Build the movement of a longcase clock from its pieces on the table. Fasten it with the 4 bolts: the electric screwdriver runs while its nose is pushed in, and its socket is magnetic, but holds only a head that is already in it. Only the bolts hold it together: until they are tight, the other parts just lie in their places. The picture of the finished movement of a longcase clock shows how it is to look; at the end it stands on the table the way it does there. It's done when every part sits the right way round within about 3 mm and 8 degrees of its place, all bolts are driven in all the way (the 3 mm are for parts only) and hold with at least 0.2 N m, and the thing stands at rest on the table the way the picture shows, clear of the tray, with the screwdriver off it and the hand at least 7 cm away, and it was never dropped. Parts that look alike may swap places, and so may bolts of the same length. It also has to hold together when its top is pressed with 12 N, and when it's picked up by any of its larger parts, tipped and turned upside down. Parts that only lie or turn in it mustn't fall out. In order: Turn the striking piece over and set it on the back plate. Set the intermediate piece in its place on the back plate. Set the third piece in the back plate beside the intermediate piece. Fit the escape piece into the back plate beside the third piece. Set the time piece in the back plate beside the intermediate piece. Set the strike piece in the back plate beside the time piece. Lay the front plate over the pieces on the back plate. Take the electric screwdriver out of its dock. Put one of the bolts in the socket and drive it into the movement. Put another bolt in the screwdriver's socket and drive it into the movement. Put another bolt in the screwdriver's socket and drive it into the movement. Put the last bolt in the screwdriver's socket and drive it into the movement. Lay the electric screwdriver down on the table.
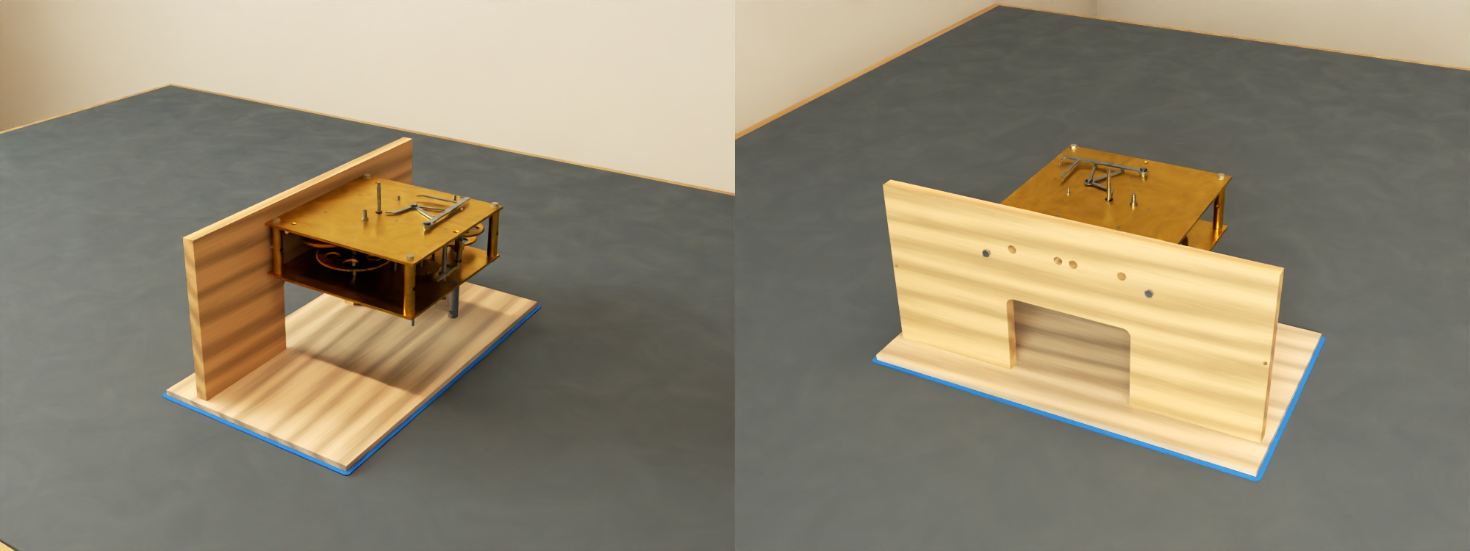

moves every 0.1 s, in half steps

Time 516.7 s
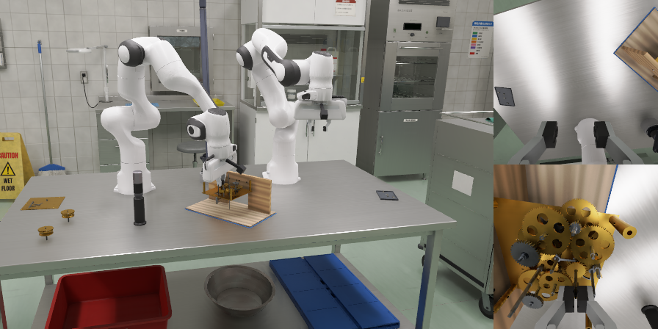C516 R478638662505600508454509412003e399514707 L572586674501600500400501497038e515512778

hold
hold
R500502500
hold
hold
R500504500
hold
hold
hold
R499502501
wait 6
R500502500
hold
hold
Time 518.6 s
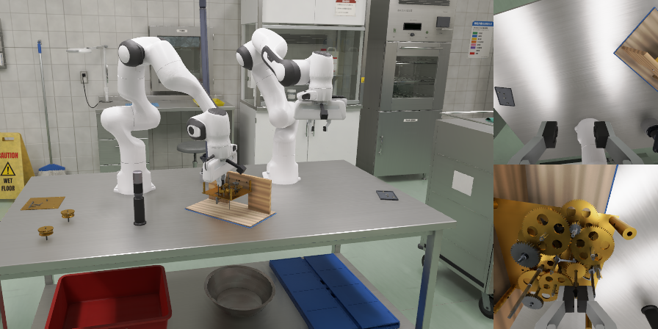C516 R478638662505600508454509412003e399514707 L572586674501600500400501497038e515512778

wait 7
R500500500
R500494500
R500490500499494496500
R501488499496482493500
R501492499497466491500
R501496499497450494500
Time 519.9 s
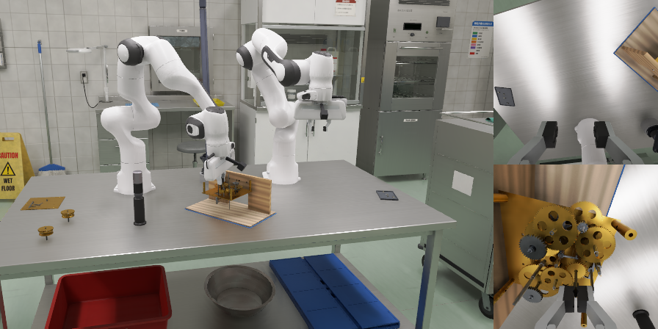C516 R478636662508599508467510406003e397513708 L572586674501600500400501497038e515512778

R500500500496440496500
R500500500496438496500
R500498500497438494500
R499498499497440494500
R500500500496438496500
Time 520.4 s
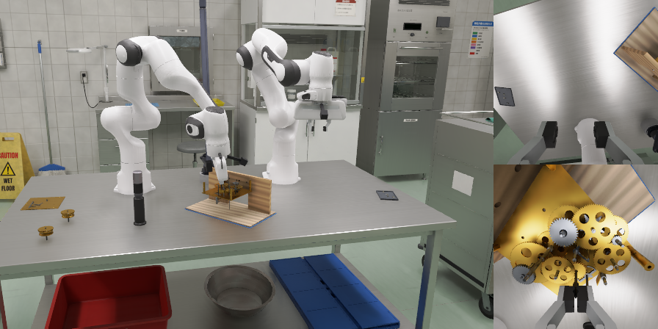C516 R478636662507599509522507403003e396513707 L572586674501600500400501497038e515512778

R500500500496438496500
R500500500496438496500
R500500500497438494500
R500502500497438494500
R500502500497440494500
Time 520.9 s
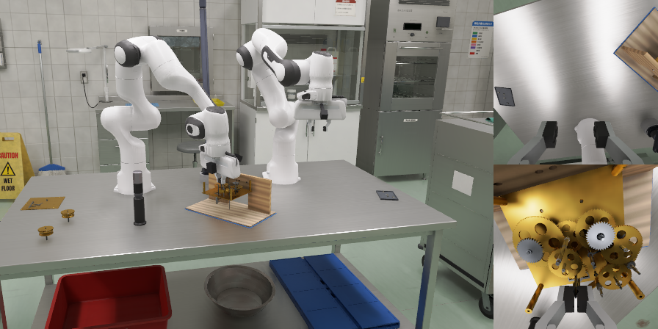C516 R478636662507599510572502430003e395514705 L572586674501600500400501497038e515512778

R500500500496440496500
R500498500496438496500
R499498499496438496500
R500500500496438496500e500500497
R500500500496438496500
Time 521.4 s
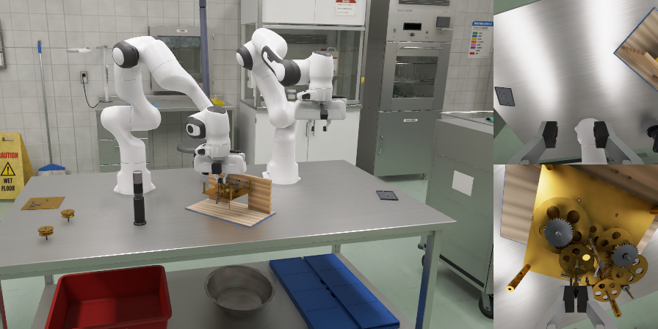C516 R478636662505599510597497474003e394514703 L572586674501600500400501497038e515512778

R500500500496438496500
R499500499496440496500
R500500500499440496500
R500500500499438496500
R500500500496438496500
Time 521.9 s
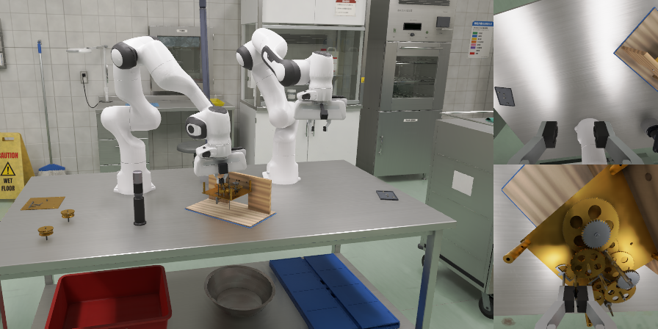C516 R478636662504599509593493536003e393515701 L572586674501600500400501497038e515512778

R500500500496438496500
R500500500496438496500
R500500500497440494500
R500500500497442494500
R500500500497452497500
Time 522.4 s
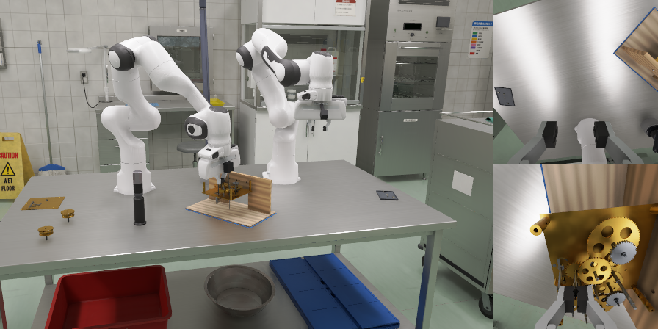C516 R478636662504600508559491581003e391516699 L572586674501600500400501497038e515512778

R501500501497464497500
R500500500499480499500
hold
hold
hold
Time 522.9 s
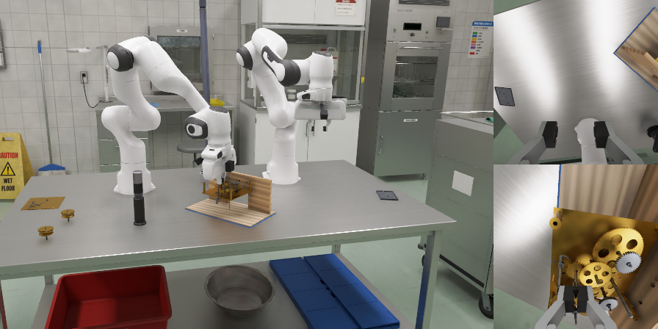C516 R478636662503600507544492590003e390516698 L572586674501600500400501497038e515512778

hold
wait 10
R503506500501496499500
R503510500
hold
hold
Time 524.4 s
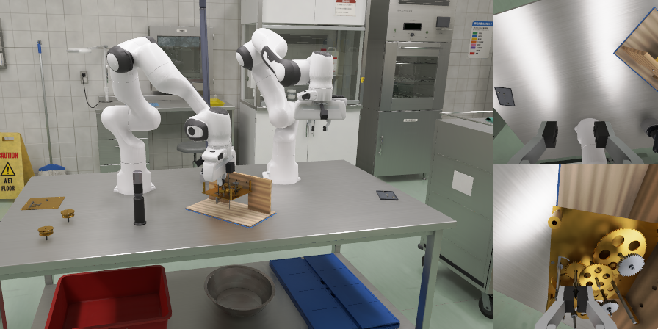C516 R478637662504600508542491590003e390517696 L572586674501600500400501497038e515512778

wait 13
R499502501
hold
R499502501
R500502500
hold
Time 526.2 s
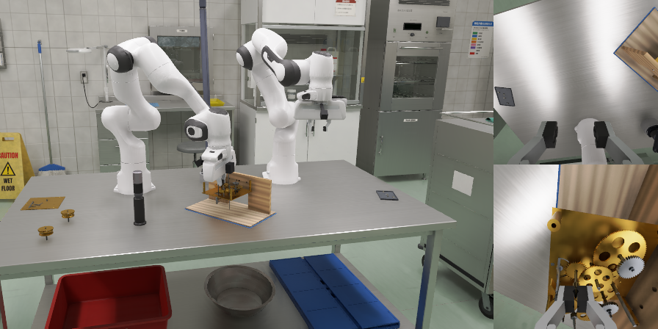C516 R478638662504600508542491590003e391517696 L572586674501600500400501497038e515512778

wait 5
R499502501
hold
R499502499
hold
hold
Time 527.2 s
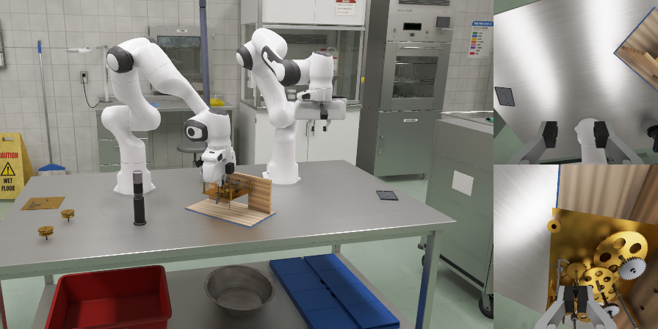C516 R478638662504600508542491590003e390517696 L572586674501600500400501497038e515512778

hold
hold
R501502499
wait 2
R500500500
hold
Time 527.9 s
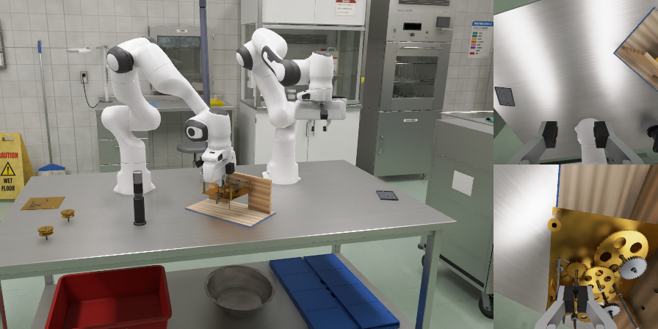C516 R478638662504600508542491590003e391517696 L572586674501600500400501497038e515512778

R501502501
hold
hold
R499502501
hold
hold
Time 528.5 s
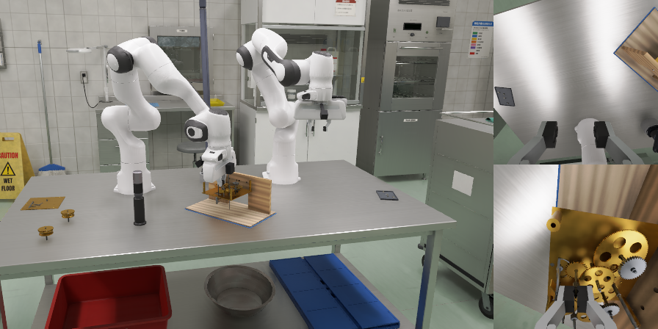C516 R478638662504600508542491590003e391517696 L572586674501600500400501497038e515512778

hold
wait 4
Re484508480
hold
hold
R500502500500498500500
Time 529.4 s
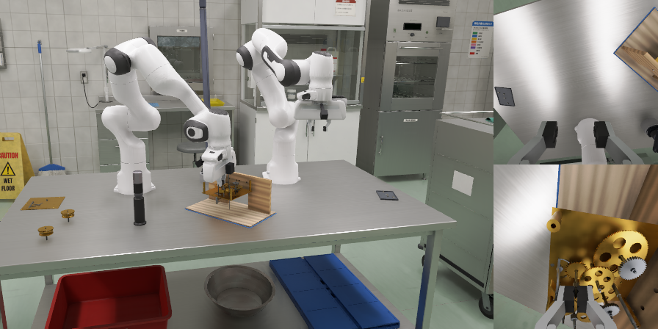C516 R478638662504600508542491590003e389518694 L572586674501600500400501497038e515512778

hold
hold
hold
hold
hold
R500500500
hold
R500498500
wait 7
R499500499
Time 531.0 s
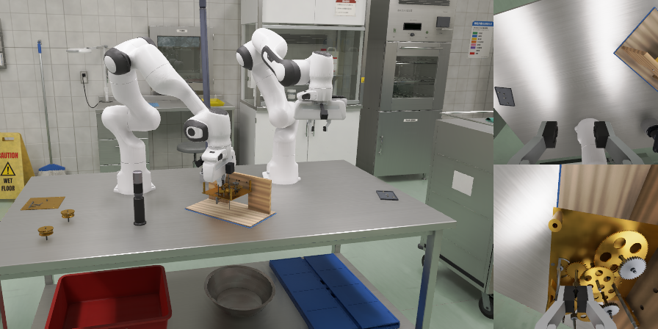C516 R478638662504600508542491590002e389518694 L572586674501600500400501497038e515512778

hold
R500502497
hold
hold
R501502501
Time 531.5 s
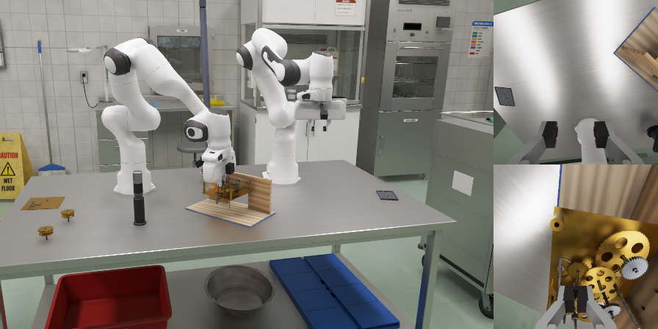C516 R478638661504600508542491590002e389518693 L572586674501600500400501497038e515512778

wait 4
R499500501
hold
R499502501
hold
hold
R499500499
hold
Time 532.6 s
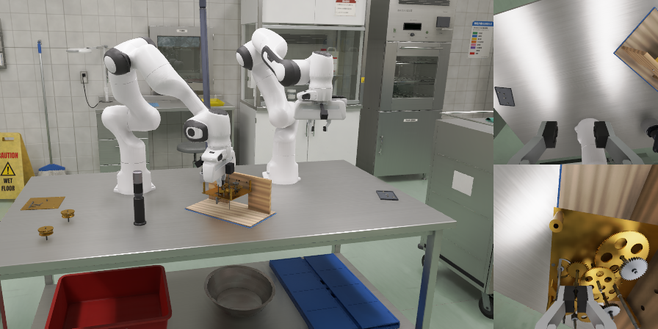C516 R478638661504600508542491591002e389518694 L572586674501600500400501497038e515512778

hold
hold
R501500501
hold
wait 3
Re481512477
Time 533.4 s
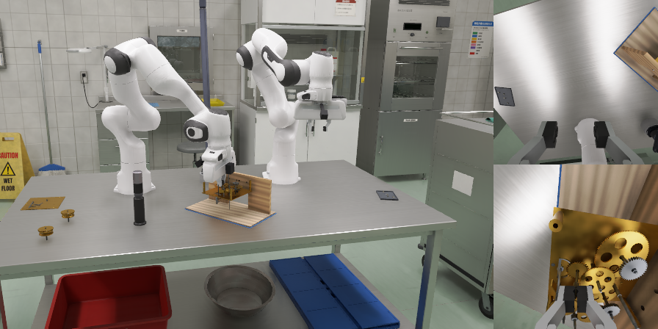C516 R478638662503600508542492591002e389518694 L572586674501600500400501497038e515512778

hold
hold
hold
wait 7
R500498500
R500492500
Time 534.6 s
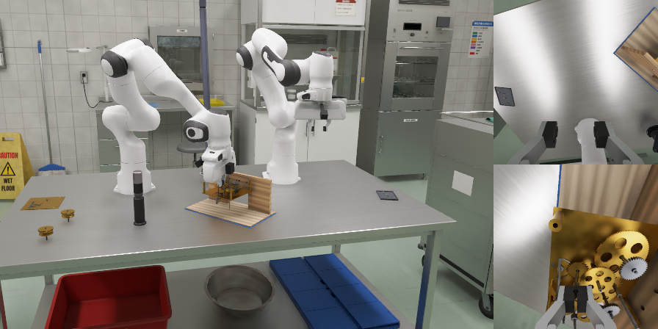C516 R478638662504600508542491590002e386519691 L572586674501600500400501497038e515512778

R500488500496504501500
R499490499491510505500
R500494500493524507500
R500496500498544507500
R500498500503558506500
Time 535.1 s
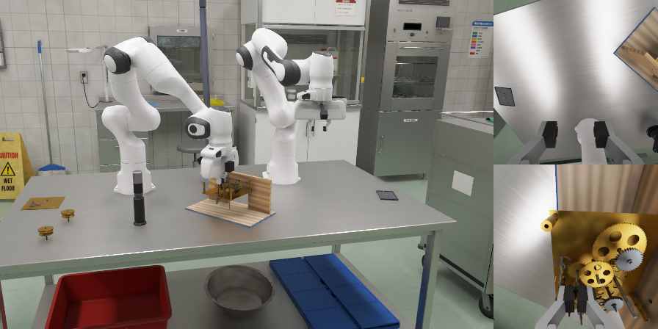C516 R478636661500600504558497581002e388517695 L572586674501600500400501497038e515512778

R500498500503562506500
R500500500503562506500
R500500500503562506500
R500500500504562504500
R500498500504562504500
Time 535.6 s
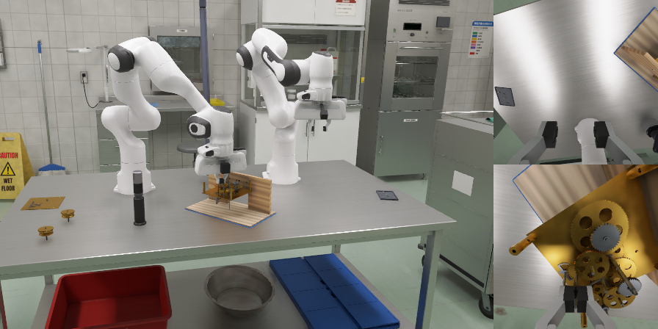C516 R478636662499600507593499537002e391516698 L572586674501600500400501497038e515512778

R500498500503562506500
R501500501503562506500
R500500500503562506500
R500500500504560504500
R500500500504560504500
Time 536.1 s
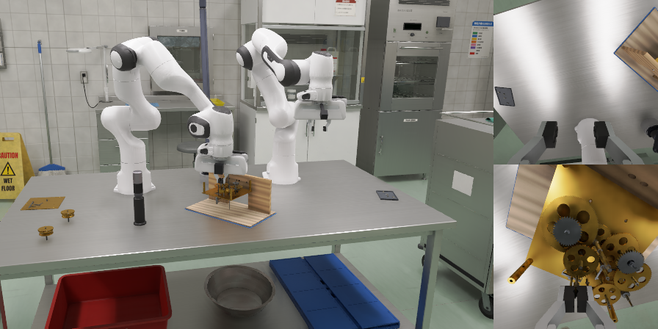C516 R478636662499599510599503486002e393516699 L572586674501600500400501497038e515512778

R500500500504562504500
R500500500503562506500
R501500501503562506500
R500500500503562506500
R500500500504562504500
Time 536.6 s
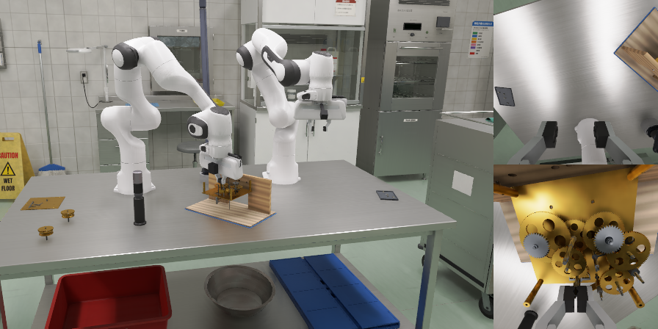C516 R478636662501599514571509430002e394515701 L572586674501600500400501497038e515512778

R500500500504562504500
R500500500504562504500
R501498499503562506500
R501500499503562506500
R500500500503560506500
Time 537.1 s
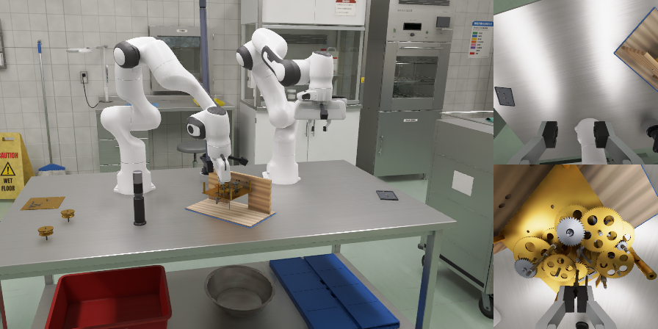C516 R478636662505599515521513403002e395515703 L572586674501600500400501497038e515512778

R499500501504560504500
R500500500504560504500
R500500500503560506500
R500500500501548504500
R500498500501534501500
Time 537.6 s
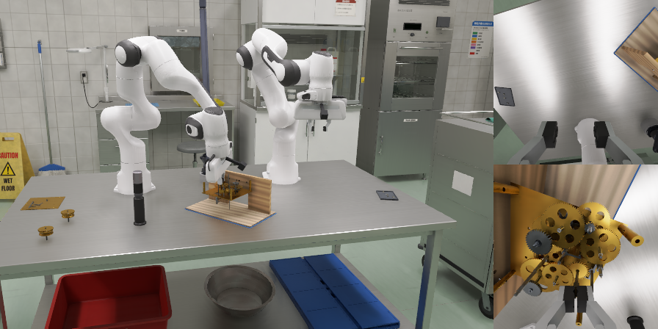C516 R478636662509599514469516406002e396514706 L572586674501600500400501497038e515512778

R500500500501518501500
hold
hold
R500500500500500500500
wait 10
R500504500
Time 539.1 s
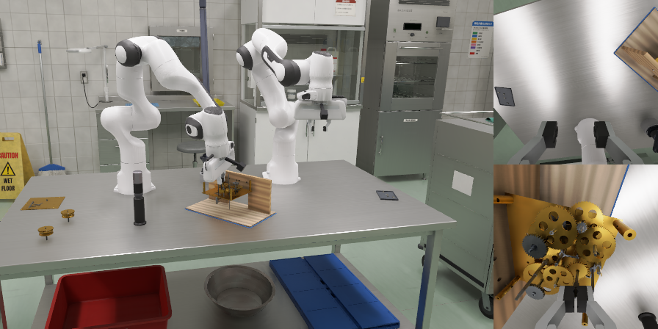C516 R478636662509599514461516409002e396514706 L572586674501600500400501497038e515512778

R501510501500502500500
R501510501
hold
hold
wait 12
R500502500
